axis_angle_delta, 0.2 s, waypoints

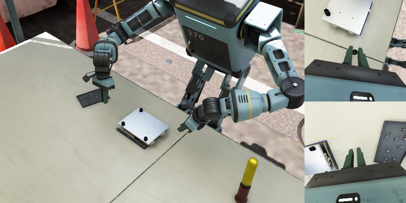R 592 -219 67, 19 15 -97, -2 -99 -16, 11. L 497 178 81, 10 -56 -82, -99 -17 0, 16. Base. Camera 1340 746 1136, -56 -49 -67, -66 75 0

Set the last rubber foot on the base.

right position: -2.0 -8.2 -2.1; rotation: -0.18 0.44 -0.88 23.8
left position: 1.0 -7.7 0.5; rotation: -0.50 0.13 0.86 0.5; gripper: 1.1
base: 0.0 0.0 0.0
